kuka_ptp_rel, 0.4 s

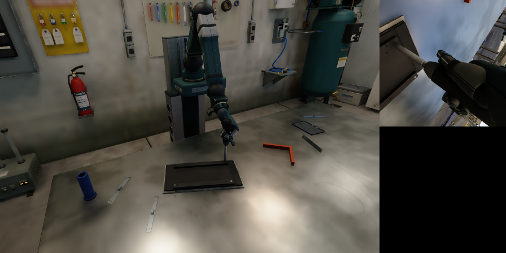R joints 12 37 118 -28 -89, 632 -156 157, 49 -72 -49, 65 68 -35, 0, tips 67 95 78, 22 32 72, 5 33 71. Torso joints 645. Base. Camera 1212 -543 600, -81 35 -47, 42 91 -5

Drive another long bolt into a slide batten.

; hold
